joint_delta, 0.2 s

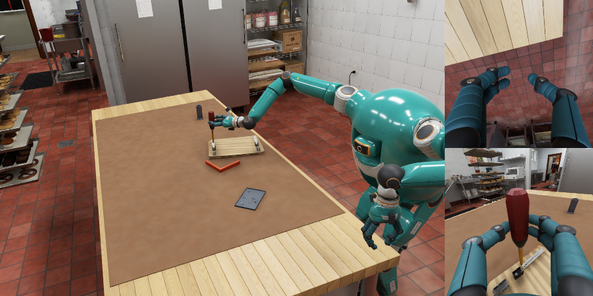R joints 103 91 -114 90 6 -68 -142, 604 -676 946, 60 -79 -13, -80 -60 0, 24, tips 0 -21 145, 12 21 146, -12 21 146. L joints 69 105 -48 118 -79 80 -161, 411 399 893, 0 0 -100, -96 27 0, 29, tips 0 24 145, 12 -22 146, -12 -23 146. Torso joints 404. Base. Camera 1092 1040 1669, -26 -85 -45, -94 33 -7

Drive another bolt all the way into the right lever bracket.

R495495502492509510501485t500521491i500483494m500481493 L500500500499501500499500t500500500i500499500m500500500 B500500500
